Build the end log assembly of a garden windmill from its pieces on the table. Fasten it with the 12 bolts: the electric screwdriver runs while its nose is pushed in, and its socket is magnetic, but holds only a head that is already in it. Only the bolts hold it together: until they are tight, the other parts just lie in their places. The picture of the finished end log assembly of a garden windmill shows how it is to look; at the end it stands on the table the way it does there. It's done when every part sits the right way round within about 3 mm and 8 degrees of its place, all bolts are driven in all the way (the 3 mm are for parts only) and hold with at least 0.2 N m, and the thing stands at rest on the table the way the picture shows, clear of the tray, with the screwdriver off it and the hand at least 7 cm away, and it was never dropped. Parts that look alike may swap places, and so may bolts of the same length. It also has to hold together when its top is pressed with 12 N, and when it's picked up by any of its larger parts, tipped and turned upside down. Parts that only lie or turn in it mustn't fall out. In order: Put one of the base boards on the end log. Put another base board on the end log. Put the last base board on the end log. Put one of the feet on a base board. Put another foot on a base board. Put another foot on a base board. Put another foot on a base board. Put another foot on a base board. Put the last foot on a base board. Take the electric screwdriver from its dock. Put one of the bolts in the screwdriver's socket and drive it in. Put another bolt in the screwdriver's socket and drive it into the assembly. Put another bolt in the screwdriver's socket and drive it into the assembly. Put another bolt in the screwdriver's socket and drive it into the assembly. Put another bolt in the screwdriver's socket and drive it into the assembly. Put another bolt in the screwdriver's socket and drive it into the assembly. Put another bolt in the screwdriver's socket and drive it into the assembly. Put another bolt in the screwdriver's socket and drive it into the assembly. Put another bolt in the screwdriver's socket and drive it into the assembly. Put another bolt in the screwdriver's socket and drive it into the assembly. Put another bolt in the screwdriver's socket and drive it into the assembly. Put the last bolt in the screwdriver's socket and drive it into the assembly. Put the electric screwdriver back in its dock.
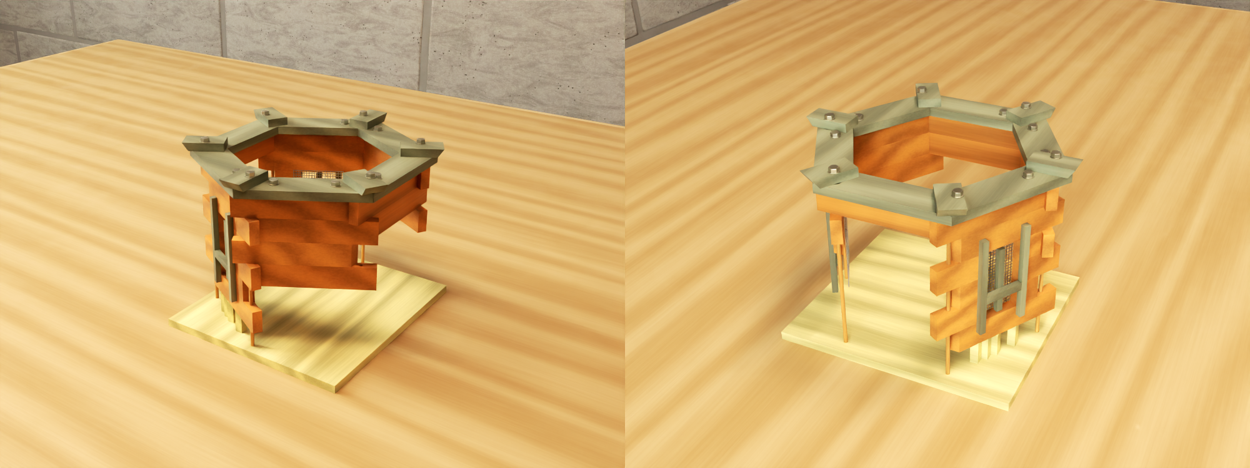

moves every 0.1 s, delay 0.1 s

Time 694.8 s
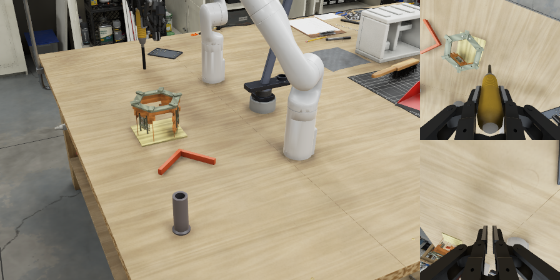C530 R441670763507589456576524560008e483541773 L442615639500600500434499575030e511551604

R503510539507526492500
R503511538507526493500e500503505
R503512538507526494500
R502513538506526494500
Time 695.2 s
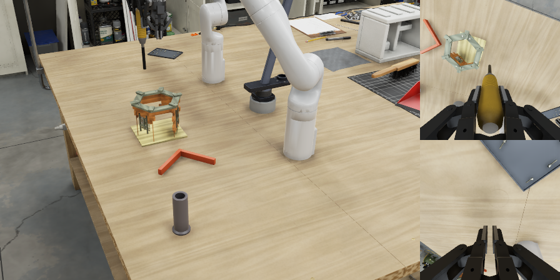C530 R442674779501593463595510528008e482542775 L442615639500600500434499575030e511551604

R501515537505527494500
R501515537505527495500
R501516537505527496500
R502520535504524497500
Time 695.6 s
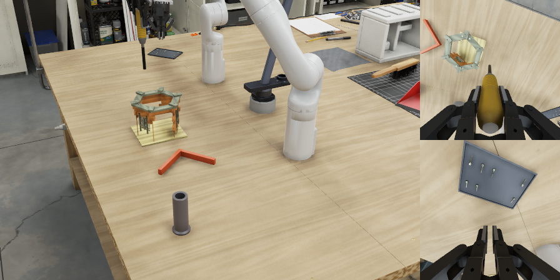C530 R443680795495595470599502489008e480545779 L442615639500600500434499575030e511551604

R503524531503519498500
R503526524502512499500
R502526517502506499500e497515520
R501521509501502500500
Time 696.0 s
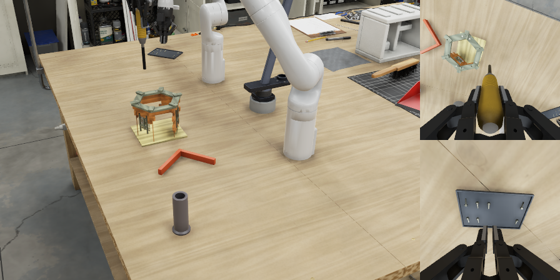C530 R444690807491596475594499465008e478550786 L442615639500600501434499575030e511551604

R501513504
R500506501
hold
R500500500
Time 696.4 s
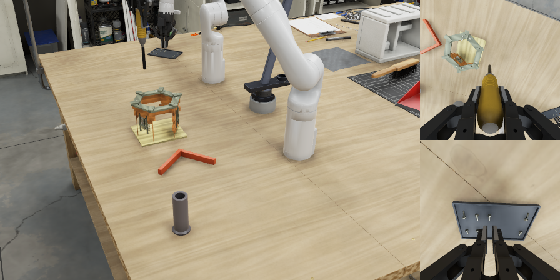C530 R444695809491597475593500464008e477554791 L442615639500600500434499575030e511551604

hold
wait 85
R500501500500501500500
R499503500500502500500
R499506500501502499500
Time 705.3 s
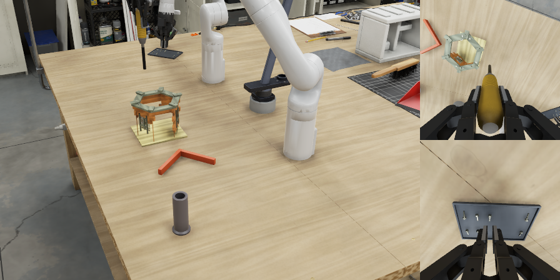C530 R444695809491597476593500464008e477554791 L442615639500600500434499575030e511551604

R499510500501503499500
R499512501
R501510501
R500505501500501501500
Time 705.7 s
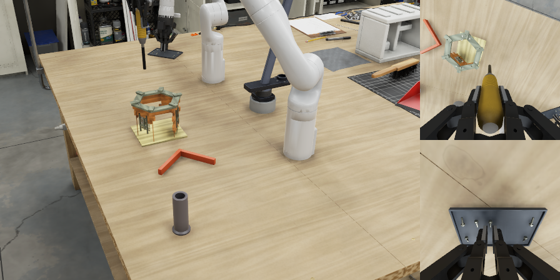C530 R444700809491597477592499461008e476556793 L442615639500600500434499575030e511551604

R500502500
R500501500500500500492
hold
hold
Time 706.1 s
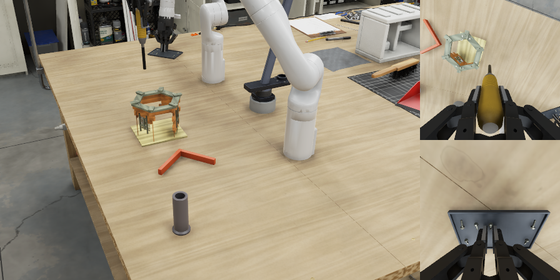C530 R444700809490597477592500460006e476557794 L442615639500600500434499575030e511551604

hold
hold
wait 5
R500499499 L500499500500499500500
R500493499 L500499500500496500500
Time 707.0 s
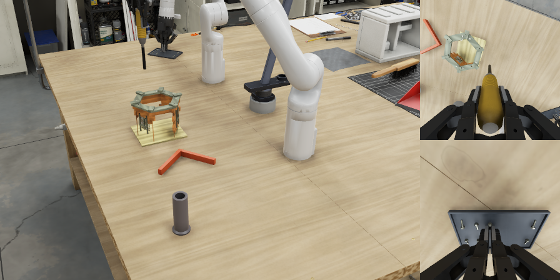C530 R444700809490597477592500460001e476557793 L442615639500600500434499575030e511551604

R501484498500499500500 L500499500500492500500
R504474494500495501500 L500499500500487500500
R508469488499489501500 L500499500500485500500
R511467484498483502500 L499499499500488500500
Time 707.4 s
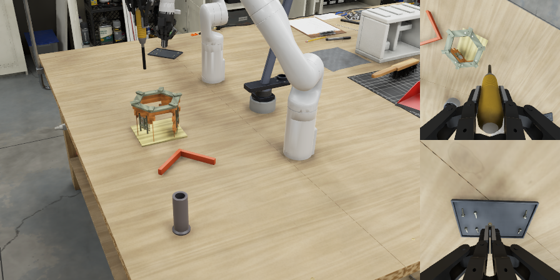C530 R445693807491597476594500465001e477553789 L442615639500600500424499565030e511551605

R513469479497478502500 L499498500500492500500
R515471475496474503500
R514473472495473504500
R513475471494473504500
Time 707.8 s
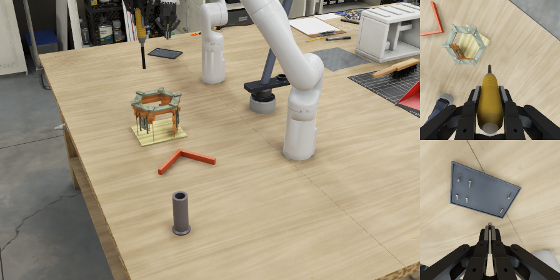C530 R450681799495596471600503493001e484545781 L442615639499600500418499557030e511552605

R512477468494473505500
R512479467494473506500e516491487
R512481465493474506500
R511482465493474506500
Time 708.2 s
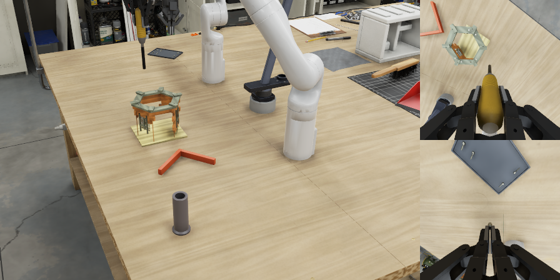C530 R456670784502593463592513536001e490540774 L442615639500600500418500557030e511552605

R510484463493474507500
R509486462492474508500
R508487461491475508500
R506488461491476509500
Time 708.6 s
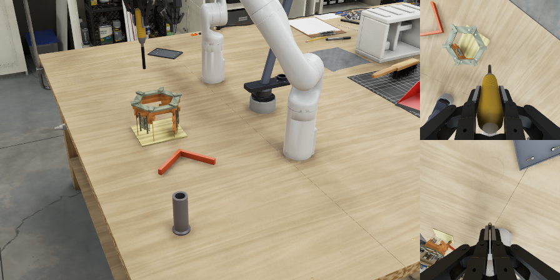C530 R460663769508589455570527566001e494537768 L442615639500600500418500557030e511552606

R505489461491476510500
R505490461491476510500e506498495
R503491462490476510500
R501493461490476511500
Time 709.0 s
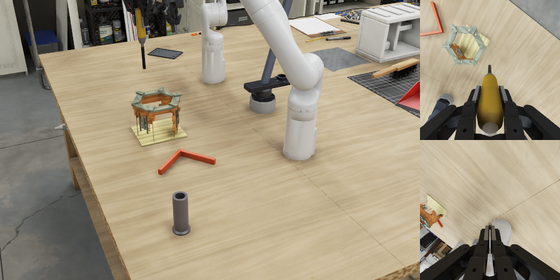C530 R462659752513585449538544582001e497535763 L442615639500600500418500557030e511552605

R499494460489477511500
R498496459489478511500
R497498460488478512500
R496499460488478513500e494507517
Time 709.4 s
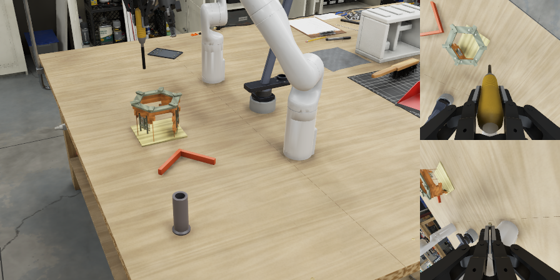C530 R461657735519579442501559580001e496535764 L442615639500600500418499557030e511552605

R494500461488479514500
R493501460488479514500
R492502459487480514500
R491503458487481514500 L500500500500499500500
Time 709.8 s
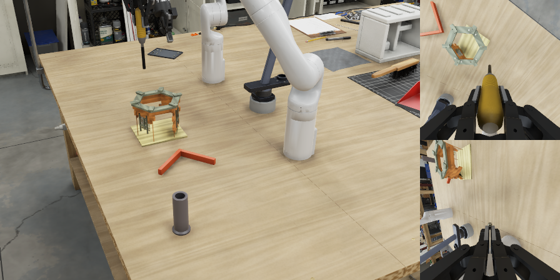C530 R459657718524573436464568563001e491539771 L442615639499600500418499557030e511552605

R490503459487481515500
R489504460486481515500
R488504461486482516500
R487505462485483516500
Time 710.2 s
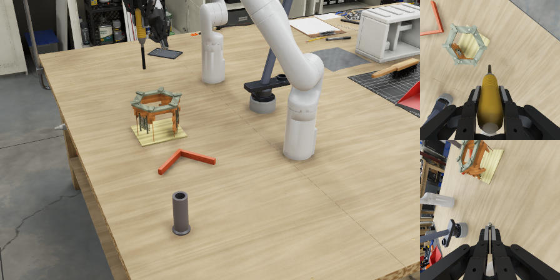C530 R454659700530565430435567535001e479548783 L442615639499600500417499556030e511552605

R486506462485483516500
R484508462485484517500
R483508462485485517500
R484508462485485517500
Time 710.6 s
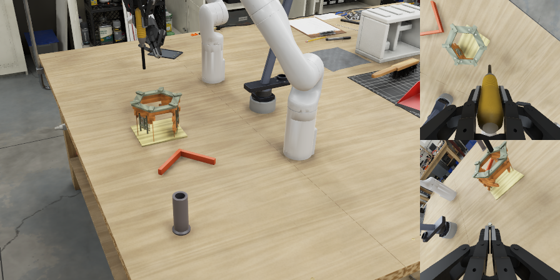C530 R448662684534557425415553502001e459563792 L442615639499600500417499556030e511552605

R484508462484485518500
R484509462484486518500
R484509463484487518500
R487509464485488517500
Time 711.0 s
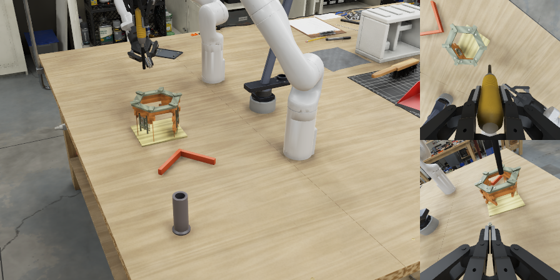C530 R442665668538548421408526472001e439583794 L442615639499600500417499556030e511552605

R488507464487490515500
R489504463490493511500
R492500463493496507500
R501495468
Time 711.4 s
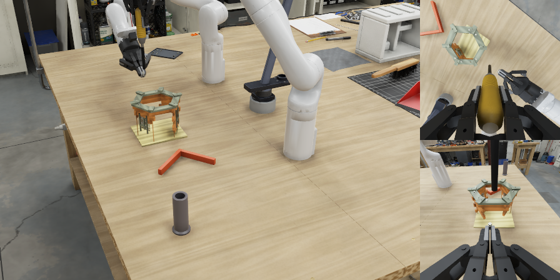C530 R437667652540542418410502457001e424600788 L442615639499600500417499556030e511552605

R507491474
R508490483
R506493491
R502497497500500500500
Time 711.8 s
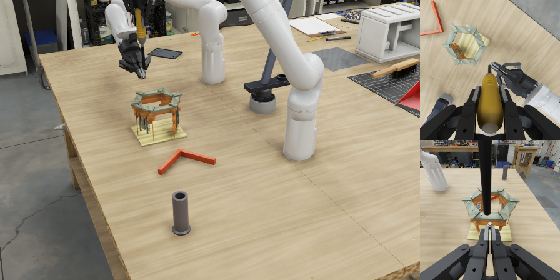C530 R439664642540541418410500456001e417600779 L442615639500600500417499556030e511552606

hold
hold
hold
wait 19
L499502500500501500500
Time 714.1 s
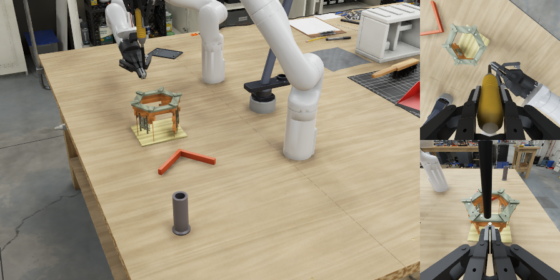C530 R439664642540541418410500456001e417600779 L442615639500600500417499556030e511552605

L497506500500503500500
L497508500500504500500
L499507499500503500500
L500503499500502500500
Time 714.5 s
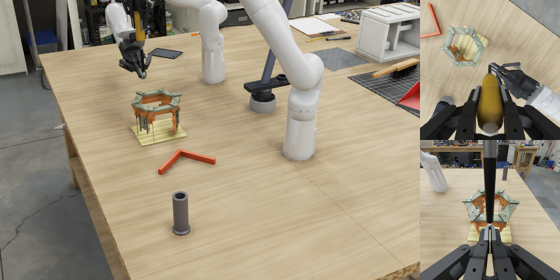C530 R439664642540541418410500456001e417600779 L441618639500600500419500559030e511552605

L500500500
hold
hold
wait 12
L500501500
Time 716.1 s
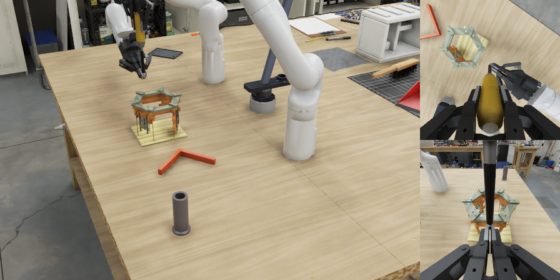C530 R439664642540541418410500456001e417600779 L441619639500600500420500560030e511552605

L499503500
L499503500
L500502500
hold
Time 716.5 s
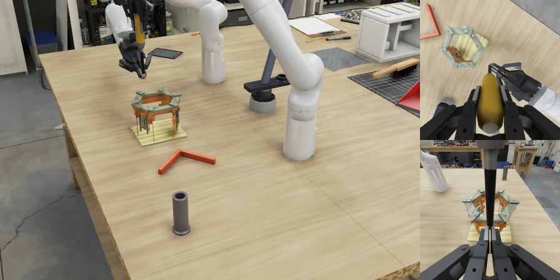C530 R439664642540541418410500456001e417600779 L440620639500600500420500560030e511552605

R501499500
hold
hold
hold
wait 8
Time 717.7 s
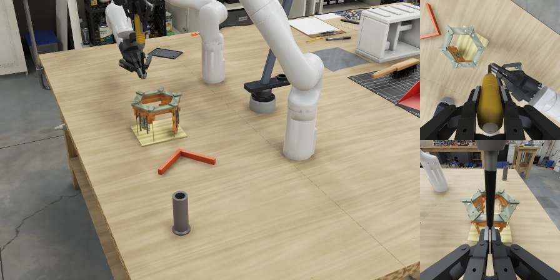C530 R439664642540541418410500456001e417600779 L441620639500600500420500560030e511552605

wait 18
R500500500500500500514
R500500500500500500503
R500501500
R499504500
R499506499 L503498499500501501500
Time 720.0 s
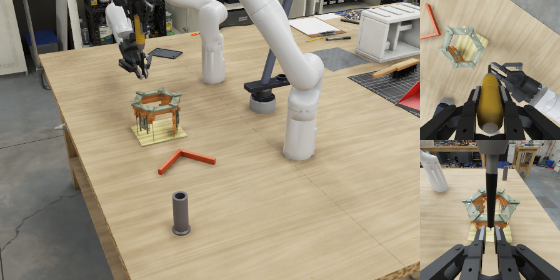C530 R439664642540541418410500456014e417600779 L440620639500600500420500560030e511552605

R499507499 L507499496500503501500
R500506500 L514499492500505500500
L523498487500506500500
R501501498 L529500484500505500500
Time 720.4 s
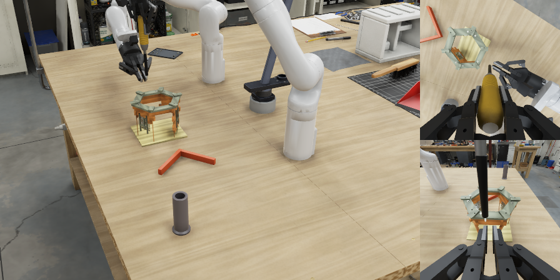C530 R439666641540541418410500456008e416602779 L445621637500600500423500564030e514549603

R502501495 L531502482500505500500
R506501489 L527507482500505500500
R509500483 L520508486500505500500
R511500478 L513508492500506500500
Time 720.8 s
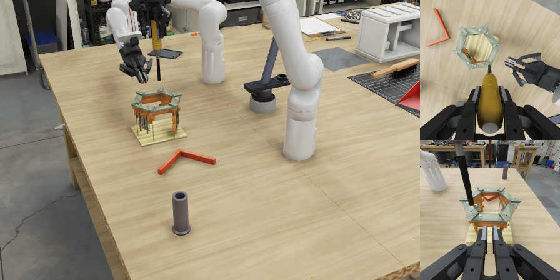C530 R440667639540541418410500456008e415602777 L456622630499600500428499569030e527540596

R512500478 L508507496500506500500
R513501481 L504503497500504500500
R510502485
R506503491 L500500500
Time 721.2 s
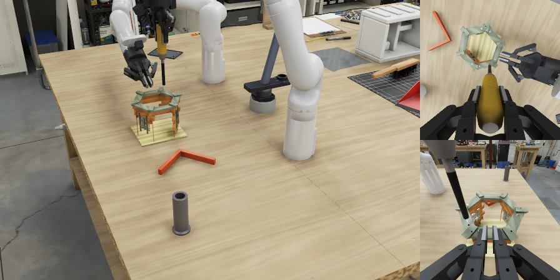C530 R446667629540541418410500456008e410603768 L460625627499600500434499575030e531538593

R503503496
hold
R500501500
hold
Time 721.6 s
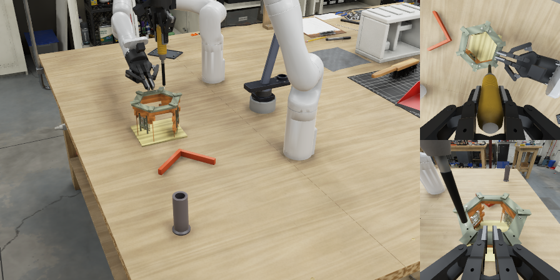C530 R447668628540541418410500456008e409604765 L460625628499600500434499575030e531538594

hold
hold
hold
hold
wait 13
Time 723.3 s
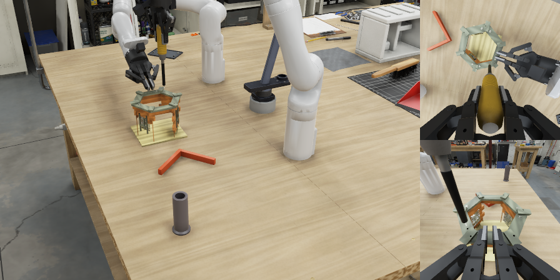C530 R447668628540541418410500456008e409604765 L460625628499600500434499575030e531538594

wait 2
L500499499
L499500498501500499500
L499501498
L499503500
L500504501
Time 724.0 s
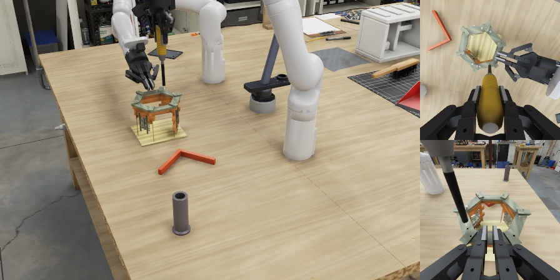C530 R447668628540541418410500456008e409604765 L459626627500600501434499575030e530538593

L500505501
L500504500
L501501500
hold
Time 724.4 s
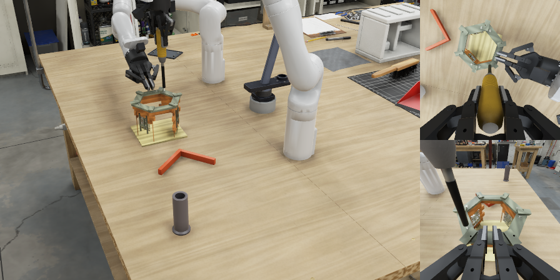C530 R447668628540541418410500456008e409604765 L459628627500600501434499575030e530538593

hold
hold
hold
hold
hold
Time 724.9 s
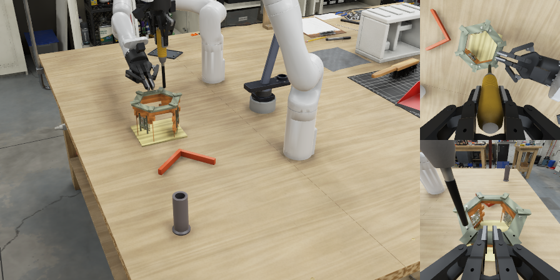C530 R447668628540541418410500456008e409604765 L459628627500600501434499575030e530538593

hold
hold
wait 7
L499499499
L498499499501500499500
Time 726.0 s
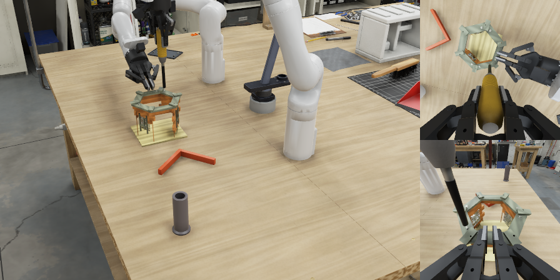C530 R447668628540541418410500456008e409604765 L459628627500600501434499575030e530538593

hold
hold
L500499500
hold
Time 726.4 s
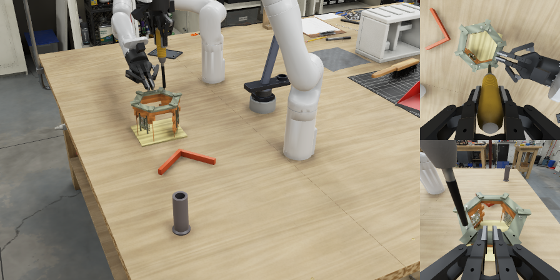C530 R447668628540541418410500456008e409604765 L459628627501600502434499575030e529538593

hold
hold
hold
hold
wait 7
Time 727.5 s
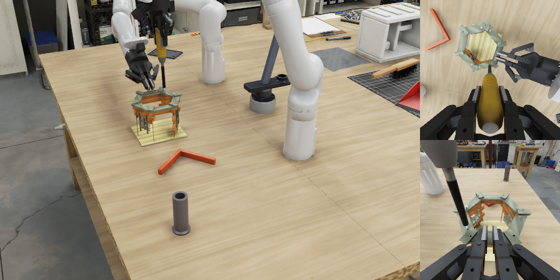C530 R447668628540541418410500456008e409604765 L459628627501600502434499575030e529538593

hold
L500499499501500500500
hold
hold
L500499500
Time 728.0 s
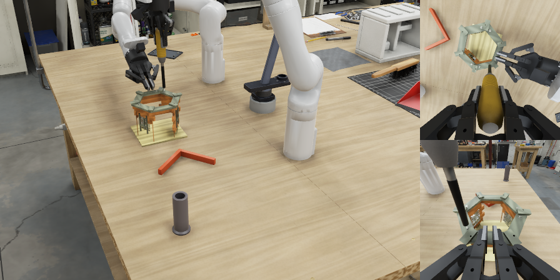C530 R447668628540541418410500456008e409604765 L459628627501600503434498575030e530538593

hold
hold
hold
hold
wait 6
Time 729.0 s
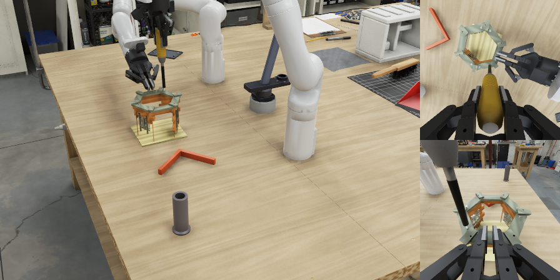C530 R447668628540541418410500456008e409604765 L459628627501600503434498575030e530538593

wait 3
L501500500
L501500500499500501500
hold
L501499501
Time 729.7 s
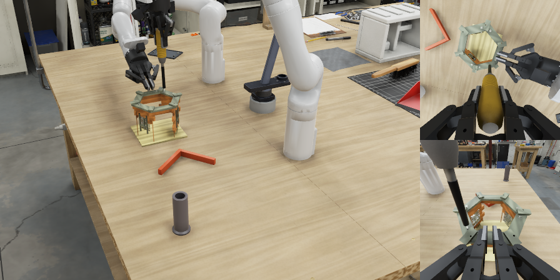C530 R447668628540541418410500456008e409604765 L459628627500600502434498575030e530538593

hold
hold
hold
hold
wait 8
